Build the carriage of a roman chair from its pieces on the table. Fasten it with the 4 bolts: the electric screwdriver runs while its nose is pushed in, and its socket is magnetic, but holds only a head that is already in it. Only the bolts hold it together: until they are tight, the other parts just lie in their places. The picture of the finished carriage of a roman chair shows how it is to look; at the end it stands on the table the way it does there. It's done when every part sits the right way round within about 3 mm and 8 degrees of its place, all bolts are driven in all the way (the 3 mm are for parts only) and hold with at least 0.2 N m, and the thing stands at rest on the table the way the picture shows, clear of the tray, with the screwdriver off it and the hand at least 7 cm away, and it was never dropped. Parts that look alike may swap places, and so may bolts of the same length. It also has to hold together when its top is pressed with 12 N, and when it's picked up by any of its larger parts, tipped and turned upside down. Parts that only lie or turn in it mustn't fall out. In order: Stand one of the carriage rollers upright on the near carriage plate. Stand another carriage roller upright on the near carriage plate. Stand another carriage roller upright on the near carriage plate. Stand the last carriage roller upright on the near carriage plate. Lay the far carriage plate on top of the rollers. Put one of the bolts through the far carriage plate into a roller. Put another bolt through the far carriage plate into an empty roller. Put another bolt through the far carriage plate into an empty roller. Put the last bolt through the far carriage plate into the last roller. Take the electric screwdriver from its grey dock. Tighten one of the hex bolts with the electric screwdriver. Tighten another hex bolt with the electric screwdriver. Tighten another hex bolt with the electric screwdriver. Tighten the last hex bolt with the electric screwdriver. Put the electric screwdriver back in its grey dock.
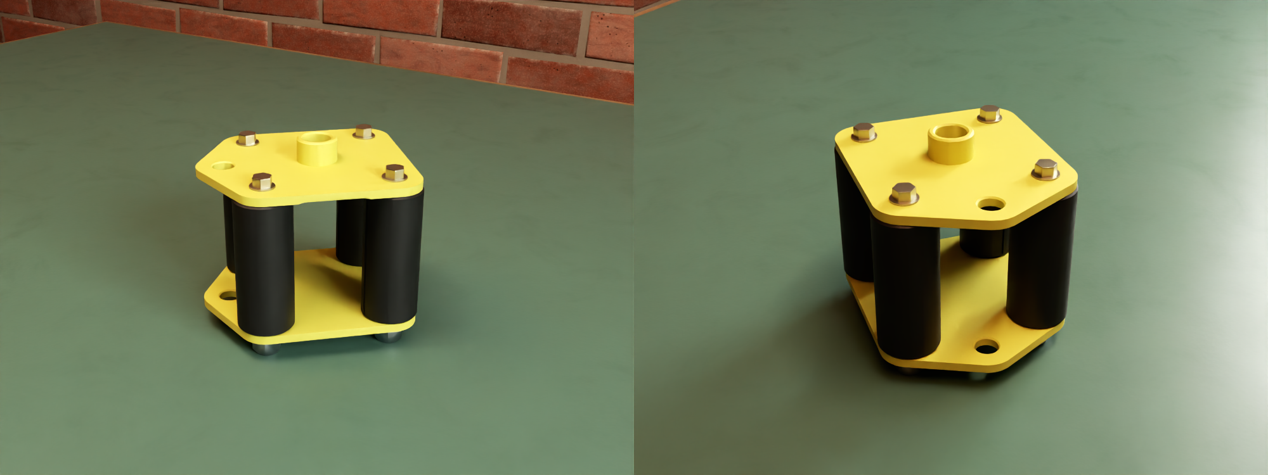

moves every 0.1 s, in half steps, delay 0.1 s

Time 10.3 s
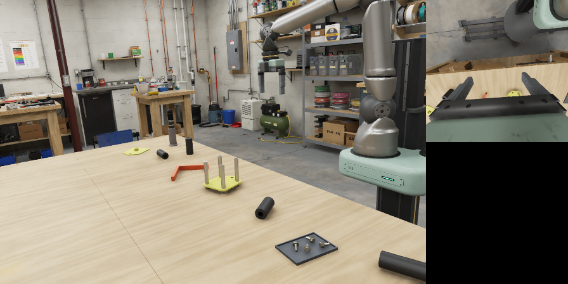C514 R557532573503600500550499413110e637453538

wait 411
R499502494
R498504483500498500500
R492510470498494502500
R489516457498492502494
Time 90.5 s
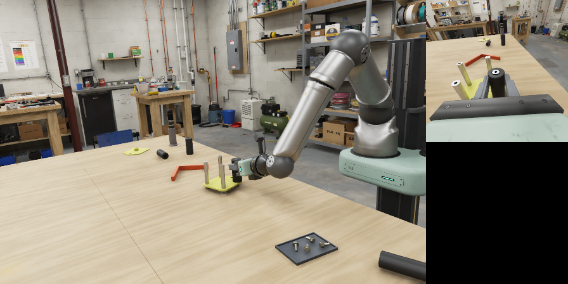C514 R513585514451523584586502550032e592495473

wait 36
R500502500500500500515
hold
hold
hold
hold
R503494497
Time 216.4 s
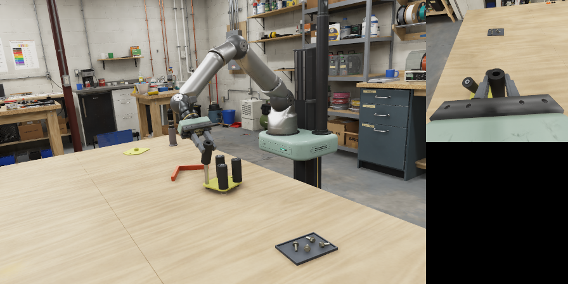C514 R491567502541557429414500450033e524484596

R494498509488500491500
R494498509488500491500
R496498509488500491500
R495498511486500491500
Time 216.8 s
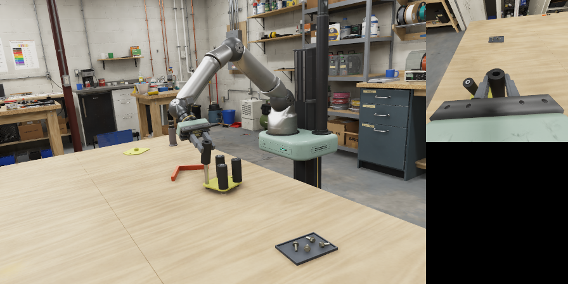C514 R490566503545546423414501450033e519487599

R494496511486500491500
R494496511486500491500
R494496511482500490500
R494500509482500490500
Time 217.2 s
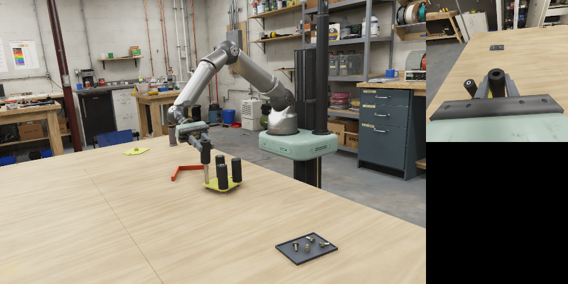C514 R489565505547534419414501450033e515489601

R497502505490500492500
R500502502
R500500500498500500500
R500500498
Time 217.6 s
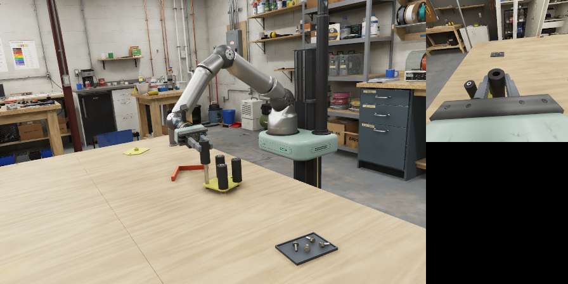C514 R488566506549524416413501450033e511493603

hold
hold
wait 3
R500504500
R500510500
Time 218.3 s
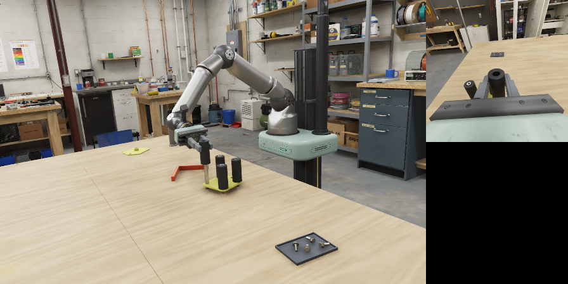C514 R488566506549524416413501450033e511493603

R500520500
R500530500
R500540500
R500546500
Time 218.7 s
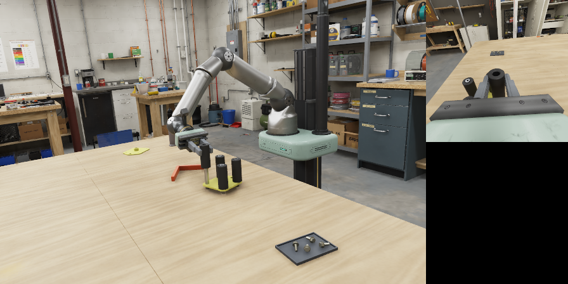C514 R488570506549524416413501450033e509495603

R500548500
R500544498
R500534500500500502500
R502526500497500503500e496514491
